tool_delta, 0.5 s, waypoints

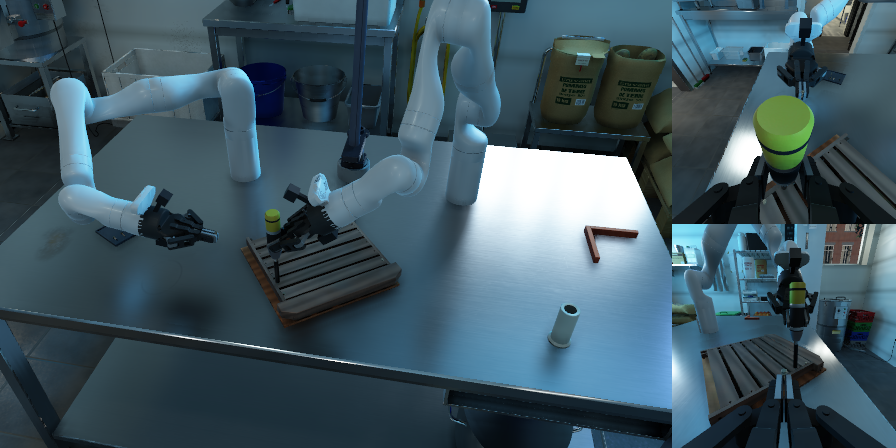R -299 783 970, 97 16 -18, -18 0 -98, 1. L -124 745 910, -81 58 9, 12 1 99, 31. Camera 914, 0 61 79, 100 0 0

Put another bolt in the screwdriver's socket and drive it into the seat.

R500500515499500500499 L495501503500499500469
